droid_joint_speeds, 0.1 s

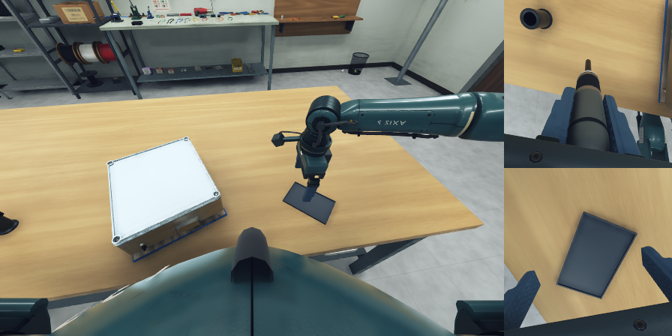R joints 95 39 -106 107 -90 77 -22, 431 -145 117, 0 -1 -100, 100 0 0, 110. L joints 97 93 -73 85 -92 115 1, 316 599 292, -1 -1 -100, 17 -99 1, 29. Torso joints 359. Base. Head 0 48. Camera 108 0 526, 67 0 -74, 0 -100 0

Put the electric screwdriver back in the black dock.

[-0.05, -0.01, -0.03, -0.02, -0.05, -0.05, 0.00, 0.00, -0.08, -0.32, 0.06, -1.03, -0.44, -0.12, -0.02, 0.86, 0.028, 0.000, 0.000, 0.00, 0.00, 0.00]
